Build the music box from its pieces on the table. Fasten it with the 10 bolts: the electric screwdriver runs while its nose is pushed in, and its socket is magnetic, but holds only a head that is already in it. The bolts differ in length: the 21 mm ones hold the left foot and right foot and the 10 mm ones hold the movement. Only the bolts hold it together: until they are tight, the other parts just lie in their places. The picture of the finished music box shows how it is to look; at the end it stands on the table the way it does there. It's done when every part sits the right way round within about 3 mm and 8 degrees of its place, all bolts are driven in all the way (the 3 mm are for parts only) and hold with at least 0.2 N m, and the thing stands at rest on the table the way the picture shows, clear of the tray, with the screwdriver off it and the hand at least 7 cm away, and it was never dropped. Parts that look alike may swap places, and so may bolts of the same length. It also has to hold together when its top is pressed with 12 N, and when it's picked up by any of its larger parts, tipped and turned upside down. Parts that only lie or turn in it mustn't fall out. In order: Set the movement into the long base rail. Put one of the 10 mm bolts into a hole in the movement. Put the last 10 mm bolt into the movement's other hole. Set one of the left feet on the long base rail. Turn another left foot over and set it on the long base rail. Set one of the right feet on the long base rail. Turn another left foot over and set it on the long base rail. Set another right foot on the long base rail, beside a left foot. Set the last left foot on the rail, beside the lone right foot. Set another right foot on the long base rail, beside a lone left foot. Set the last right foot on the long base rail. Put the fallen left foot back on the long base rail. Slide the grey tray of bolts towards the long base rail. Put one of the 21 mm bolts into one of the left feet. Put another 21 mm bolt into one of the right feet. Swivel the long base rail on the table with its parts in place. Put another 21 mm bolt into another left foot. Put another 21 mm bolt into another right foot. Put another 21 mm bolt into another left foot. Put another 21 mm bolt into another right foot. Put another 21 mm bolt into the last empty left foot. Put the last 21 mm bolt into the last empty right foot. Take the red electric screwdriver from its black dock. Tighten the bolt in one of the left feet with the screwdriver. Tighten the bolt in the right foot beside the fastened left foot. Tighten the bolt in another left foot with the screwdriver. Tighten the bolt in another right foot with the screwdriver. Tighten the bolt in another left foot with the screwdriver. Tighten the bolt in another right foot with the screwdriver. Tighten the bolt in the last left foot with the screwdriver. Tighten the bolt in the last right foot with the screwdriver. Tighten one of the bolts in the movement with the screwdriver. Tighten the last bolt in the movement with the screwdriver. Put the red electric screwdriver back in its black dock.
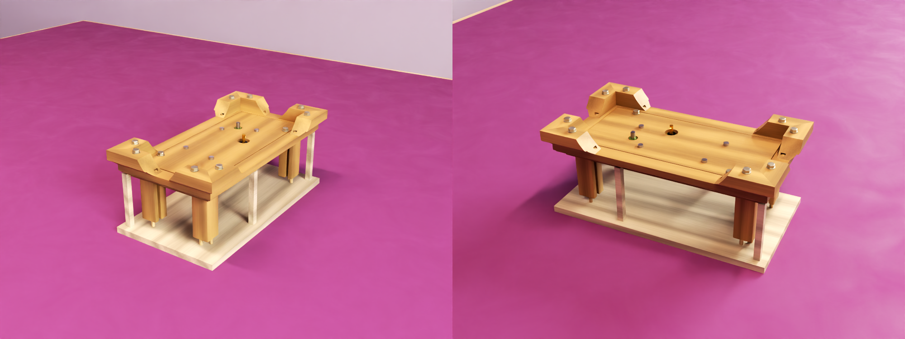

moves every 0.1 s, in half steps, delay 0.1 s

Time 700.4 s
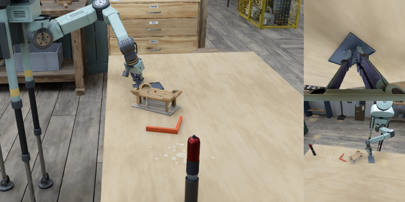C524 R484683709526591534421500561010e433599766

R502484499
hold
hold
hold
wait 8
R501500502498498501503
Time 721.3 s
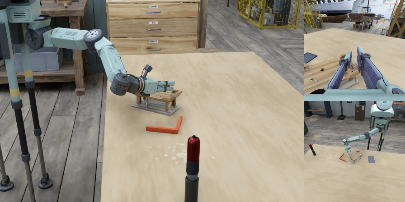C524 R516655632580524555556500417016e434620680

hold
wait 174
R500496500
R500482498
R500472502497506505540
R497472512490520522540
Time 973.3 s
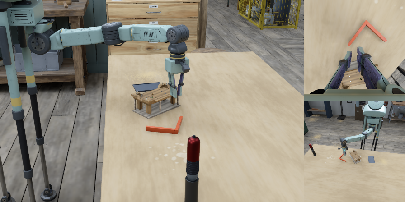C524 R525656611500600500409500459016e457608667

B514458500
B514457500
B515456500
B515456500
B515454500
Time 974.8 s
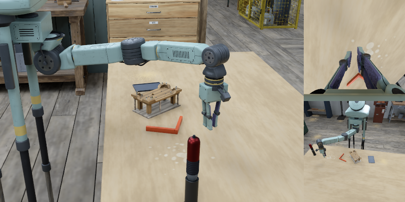C524 R551656540500600500409500459016e483608595

B515454499
B515454499
B515456500
B514458500
B514459500
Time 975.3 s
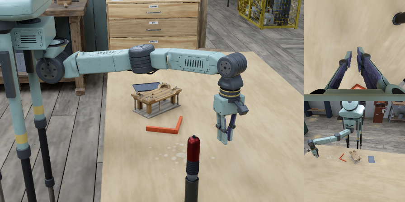C524 R559656516500600500409500459016e492608572

B513461500
B513461500
B512463500
B512464500
B511467500
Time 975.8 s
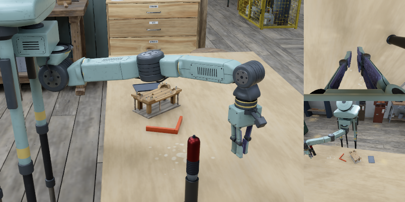C524 R567656496500600500409500459016e499608552

B510469499
B509471499
B509473500
B508476500
B507478500
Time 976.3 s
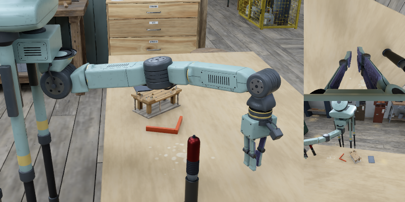C524 R572656480500600500409500459016e505608538

B506480500
B506483500
B505485500
B504487500
B503490500
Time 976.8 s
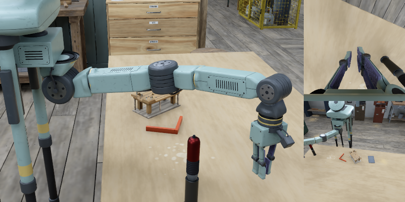C524 R576656471500600500409500459016e508608529

B503493500
B502496500
hold
hold
hold
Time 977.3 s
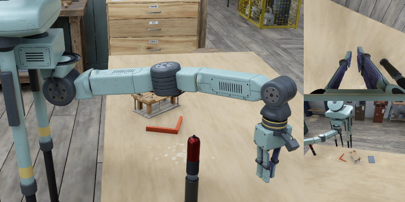C524 R577656469500600500409500459016e509608527

hold
hold
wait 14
R500500500500500500540
R492498500500494500540
R481496501500486500540
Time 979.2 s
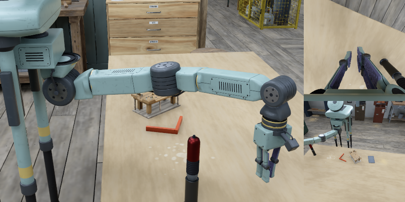C524 R577656469500600500409500459020e509608528

R461486500500472500540
R438476499500456500540
R422470499500444500538
R416470499500436502500
R416472497500436502500
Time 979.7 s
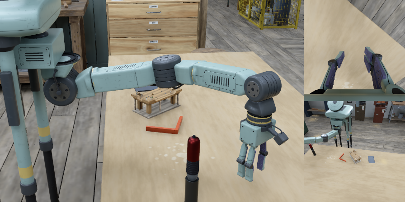C524 R562651469501600500429501430065e510604543

R420472496500438502500
R437476496500452502500
R457484497500468502500
R478494498499484504500
hold
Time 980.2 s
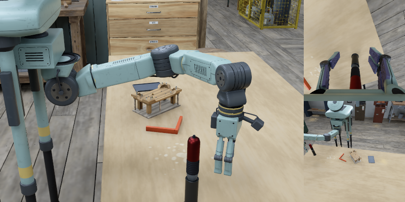C524 R546646468501600500464500407080e510600550

hold
R500500500502500500500
hold
hold
hold
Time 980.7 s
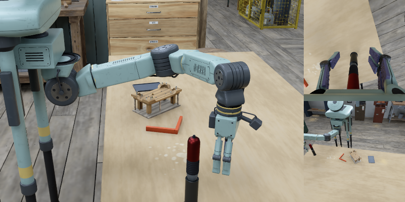C524 R546646468500600500465500406080e510600549

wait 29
R500500500500500500486
R496500501
R489502501
R475508508
R461516515
R451522521
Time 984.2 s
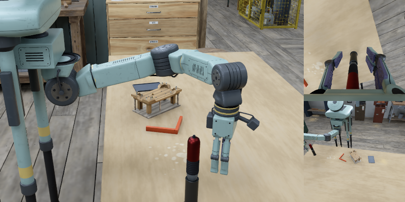C524 R542647469500600500465500406066e510601553

R447524524500500500485
R446520526
R450512527500500502500
R458504520
R468500513
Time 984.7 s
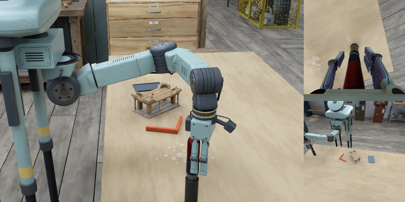C524 R529651476501600500465500406051e509602564

R480498505
hold
hold
hold
hold
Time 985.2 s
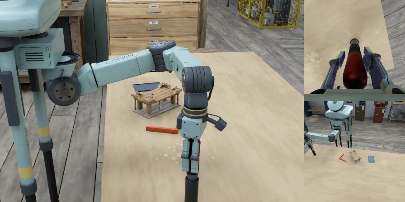C524 R526651477500600500465500406051e508601565

R500500500500500500460
R500500500500500500460
R500500500500500500460
R500500500500500500460
R500500500500500500463
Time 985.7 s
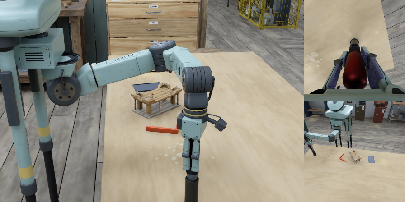C524 R526651477500600500465500406035e508601565

hold
hold
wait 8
R500496500
R500488500
R500468498
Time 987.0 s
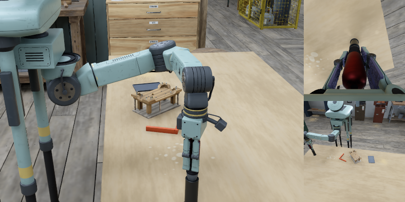C524 R526651477500600500465500406035e508601565

R500442498
R498426500
R496418499e492468490
R496422499
R498428500
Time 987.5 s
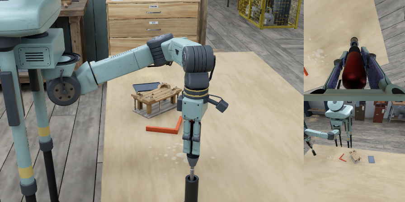C524 R525633476500600500465500406035e507593562

R500440500
R500456502
R500474502
hold
hold
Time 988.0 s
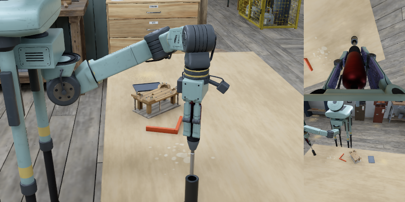C524 R525624477500600500465500406035e505589561

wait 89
R500496502500498500500
R497496512500492500500
R495496528500486500500
R489498553500472500500
R484500572500458500500
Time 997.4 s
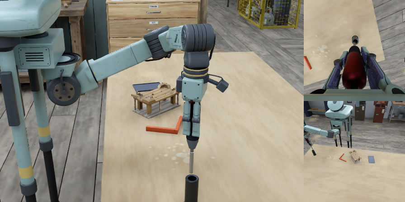C524 R525624480500600500472500404035e504588567

R481496590500448500500
R481492598500446500500
R477490599501444502500e457492590
R475492599501444502500
R476492597501446502500
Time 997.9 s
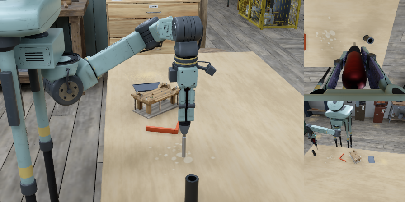C524 R519623504500600500519500402035e493586590

R475492599501446502500
R475492601501444502500
R475492599500446500500
R475492601502444500500e420498573
R476492601501444502500
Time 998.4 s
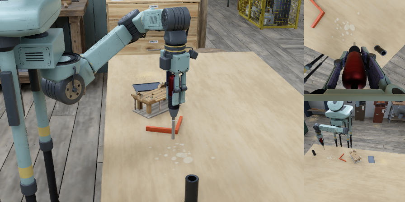C524 R513622530501600499563499423035e474584612

R480494602501446502500
R482496603500446500500
R480498602500444500500
R479496600500444500500
R478494596501446502500e416506532
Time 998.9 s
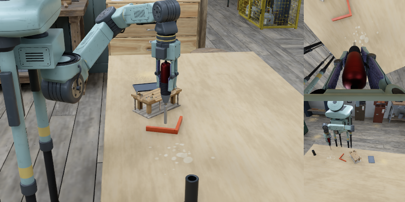C524 R508622557500600499593499463035e451584626

R476494595501444502500
R478494596501444502500
R478496596500446500500
R476496597500446500500
R476494597502446500500e426504508
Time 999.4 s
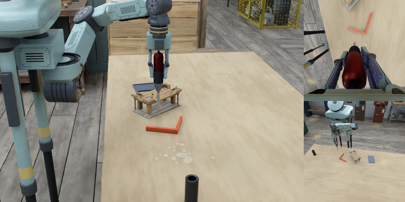C524 R502621582500600499599500512035e428586631

R477492597502446500500
R479494598502446500500
R477494597500446500500
R477496597500446500500
R478496596502446500500
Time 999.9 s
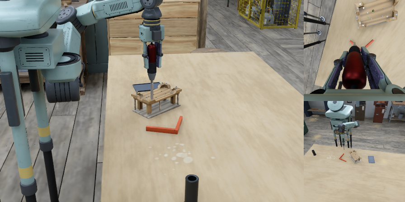C524 R496620608500600499581501558035e412586631

R481494584502454500500
R486494564502464500500e480500497
R492496541500478500500
R497496520500490500500
hold
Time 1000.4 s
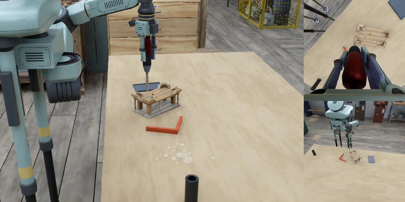C524 R493620625500600499558501581035e407586630

R500496500
hold
hold
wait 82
R498504501
R497510503
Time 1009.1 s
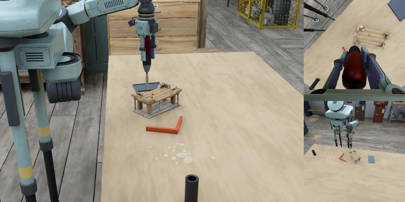C524 R493620625500600499558501581035e406586630

R494522507
R493532511
R494532509
R499522506
R502510500
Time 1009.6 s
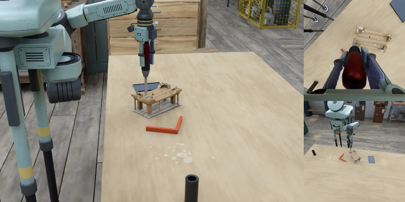C524 R491627627500600499558501581035e404589631

hold
hold
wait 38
R500500502
R500504502
R500504500
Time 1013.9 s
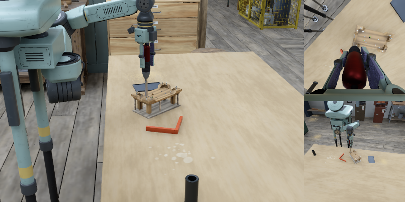C524 R492628628500600499558501581035e404590631

R500504500502500500500
hold
R500502502
hold
hold
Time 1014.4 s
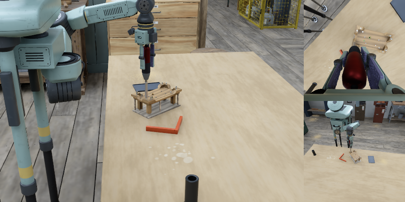C524 R492629628500600499558501581035e404590632

hold
hold
hold
hold
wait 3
R500498500
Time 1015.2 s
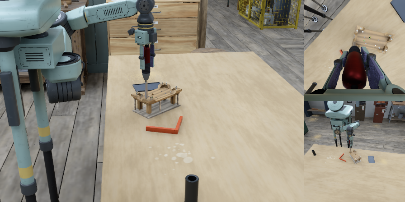C524 R492629628500600499558501581035e404590632

R500500500
hold
hold
hold
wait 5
R499502498
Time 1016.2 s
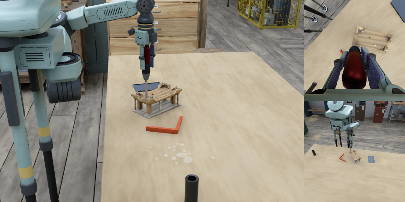C524 R492629628500600499558501581035e404590632

R499504498
R498506500
R500506500
R500506500
hold
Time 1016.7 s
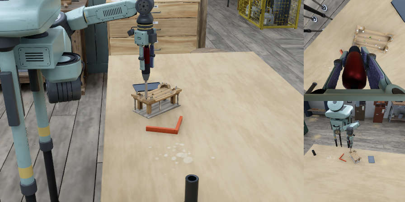C524 R492630627500600500558500581035e404591632

hold
R500506502
hold
hold
hold
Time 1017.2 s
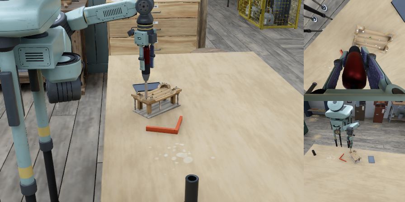C524 R491630627500600499558500581035e404591632

hold
hold
R500506500
hold
hold
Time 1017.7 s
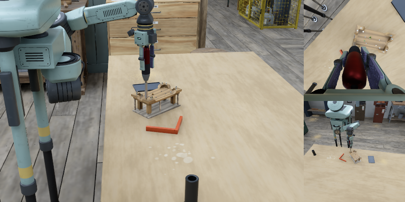C524 R491630627500600499558500581035e404591632

hold
hold
hold
hold
Re491470485
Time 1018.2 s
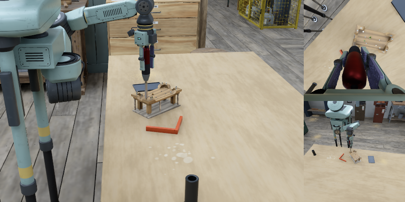C524 R491630627500600499558500581035e404591632

R500504500
hold
hold
hold
hold
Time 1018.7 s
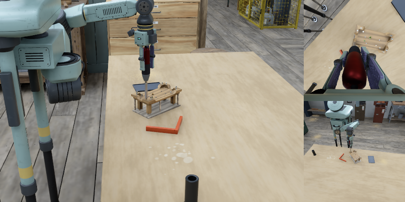C524 R492630627500600499558500581035e403587630

hold
hold
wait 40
R500506500
R500512500
R500516500
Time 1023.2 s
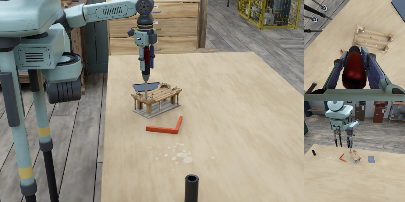C524 R492631627500600500558500581035e403587630

R500520500
R500524500
hold
R501524502
hold
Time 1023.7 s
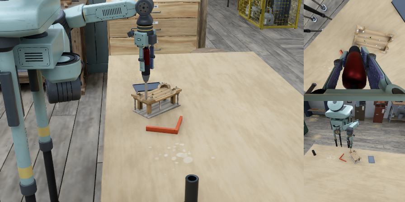C524 R491631627500600500558500581035e403587630

hold
hold
hold
R500522500
hold
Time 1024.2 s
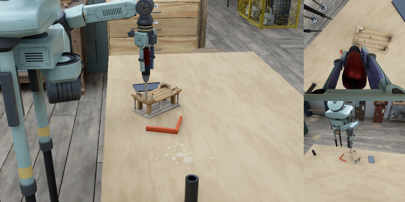C524 R491631627500600500558500581035e403587630

R500522500
hold
hold
R500522502
hold
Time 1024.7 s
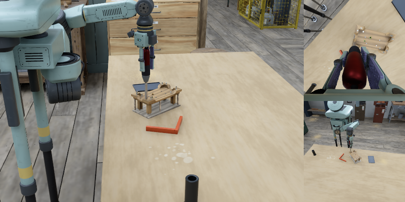C524 R491632627500600500558500581035e403587630

hold
hold
R498522500
hold
hold
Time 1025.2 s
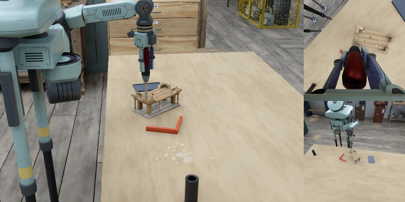C524 R491632627501600500558499581035e402588630

R500522502
hold
hold
R500522500
hold
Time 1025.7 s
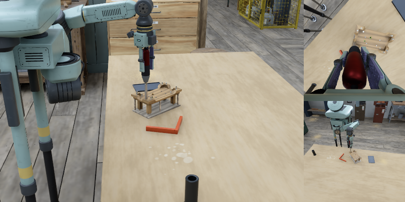C524 R491632627501600500558500581035e402588630

R502522500
R501522502
hold
R500522502
hold
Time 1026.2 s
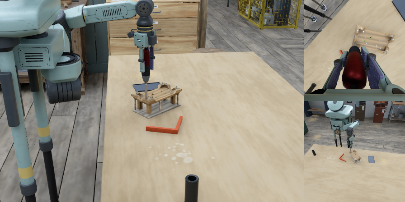C524 R491632627501600500558500581035e403588630

hold
R502522500
hold
R502522500
R500524500
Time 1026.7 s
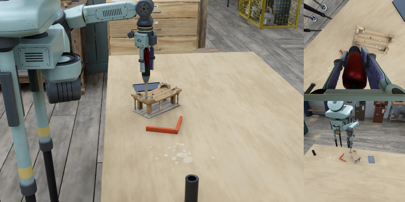C524 R492632627500600500558500582035e403588630

hold
hold
hold
R502524500
hold
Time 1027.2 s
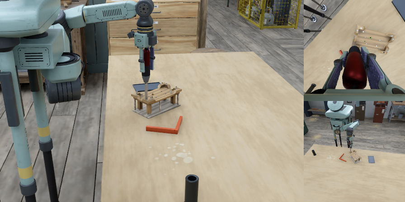C524 R491632627500600500558500581035e403588630

hold
hold
hold
hold
hold
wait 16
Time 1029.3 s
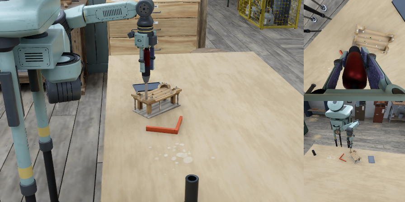C524 R492632627500600500558500581035e403588630

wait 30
R500522502
R500514502
R501506502
R508502502500500506500
R516498500501500511500
R525500500502500515500e557498510
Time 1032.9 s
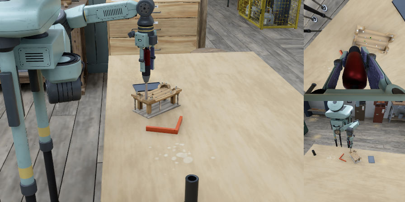C524 R493632627498600499558502581035e406586630

R529504499503500519500
R531506500503500521500e573508512
R532506498503500519500
R532508498503500519500
R530510497503500519500
